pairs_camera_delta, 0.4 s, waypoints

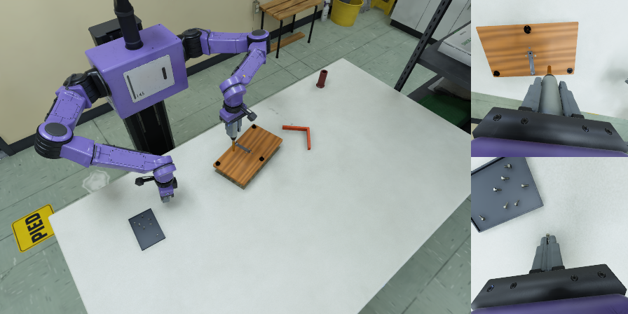R -281 167 1189, -13 64 76, -36 -75 56, 3. L -8 -105 1173, 0 61 79, -77 51 -39, 32. Base. Camera 1088, 0 -61 -79

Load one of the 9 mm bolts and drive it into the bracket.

R: position x=-13 y=-32 z=+3 rotation rx=-0.1 ry=+8.1 rz=+45.9 grip=+3 | L: position x=-93 y=+16 z=-42 rotation rx=+0.0 ry=+0.3 rz=+0.4 grip=-32 | base forward=+0 left=+0 turn_left=+0.0
